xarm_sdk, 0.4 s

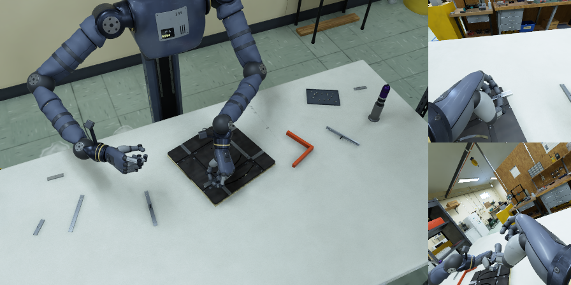R 540 -262 270, 12 98 -15, 95 -7 30, 13, tips 17 27 106, 17 67 108, 7 44 74, -10 40 66, -21 39 59. L 611 -66 73, 3 -52 -85, -98 -18 7, 1, tips 17 -36 106, 18 -59 108, 6 -45 63, -10 -43 56, -22 -42 51. Base. Camera 1427 -424 1369, -58 27 -77, 41 91 0
right.set_servo_cartesian([539.7, -262.1, 269.7, 116.5, -70.7, 147.8])
right.set_gripper_position(115)
right.move_thumb(17.2, 27.2, 106.1)
right.move_index(17.4, 66.8, 107.7)
right.move_middle(6.6, 43.7, 74.1)
right.move_ring(-10.3, 39.7, 66.1)
right.move_little(-21.0, 39.2, 59.3)
left.set_servo_cartesian([611.4, -65.8, 73.0, 175.0, -31.3, -77.2])
left.set_gripper_position(11)
left.move_thumb(17.4, -35.6, 106.1)
left.move_index(18.3, -58.9, 107.6)
left.move_middle(6.4, -44.9, 62.5)
left.move_ring(-10.4, -42.6, 56.0)
left.move_little(-21.8, -41.9, 51.2)
base.move(0.0, 0.0, 0.0)

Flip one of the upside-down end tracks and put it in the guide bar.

right.set_servo_cartesian([539.7, -262.1, 269.8, 116.5, -70.7, 147.8])
right.set_gripper_position(117)
right.move_thumb(17.1, 27.9, 106.1)
right.move_middle(6.6, 43.7, 74.2)
right.move_little(-20.7, 39.1, 59.3)
left.set_servo_cartesian([595.2, -62.7, 41.9, 180.0, -19.3, -76.0])
left.set_gripper_position(0)
left.move_thumb(17.9, -40.8, 104.1)
left.move_index(19.6, -53.0, 104.5)
left.move_middle(6.4, -44.6, 63.1)
left.move_ring(-10.6, -42.4, 55.9)
left.move_little(-21.4, -41.9, 51.2)
